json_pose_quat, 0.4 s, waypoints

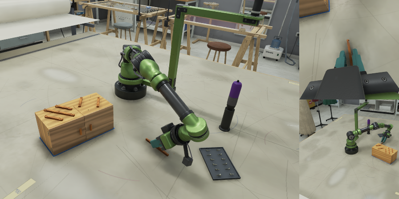R 296 328 788, -19 -68 -71, -96 27 0, 20. Camera 879 607 1348, -75 -42 -51, -52 85 6
{"arm": {"position": [0.296, 0.328, 0.788], "rotation": [0.305, 0.559, -0.736, 0.230], "gripper": 0.020}}

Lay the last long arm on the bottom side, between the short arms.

{"arm": {"position": [0.295, 0.328, 0.780], "rotation": [0.301, 0.565, -0.732, 0.232]}}
